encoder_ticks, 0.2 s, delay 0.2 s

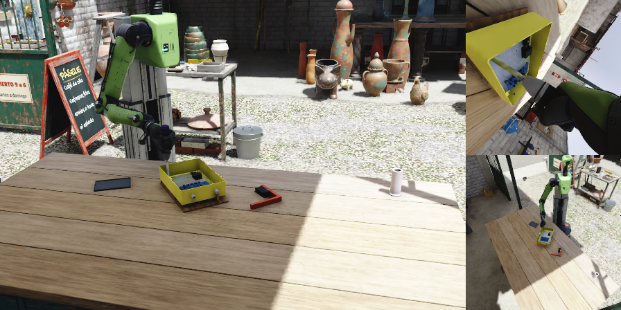R joints -3 30 96 -16 -61, 580 -393 947, 73 -67 -14, 65 74 -14, 0, tips 37 65 102, 19 35 72, 6 34 71, -9 30 67. Torso joints 772. Base. Camera 2009 -1397 1590, -67 64 -37, 70 71 -3
2019,2388,3136,1867,1351,0,37,65,102,19,35,72,6,34,71,-9,30,67,772,0,0,2048

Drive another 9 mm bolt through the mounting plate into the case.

2014,2401,3168,1837,1364,0,34,71,98,22,46,55,5,42,56,-10,42,54,773,0,0,2048
